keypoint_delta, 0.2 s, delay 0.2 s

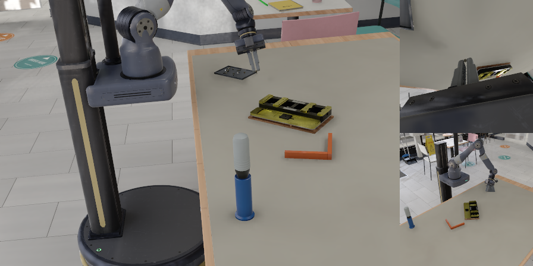R 158 692 1924, 14 81 -56, 98 -19 -3, 6. Base. Camera 763, -4 44 90, 100 8 0

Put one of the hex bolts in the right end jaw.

R543475395509524549494523539 B500500500
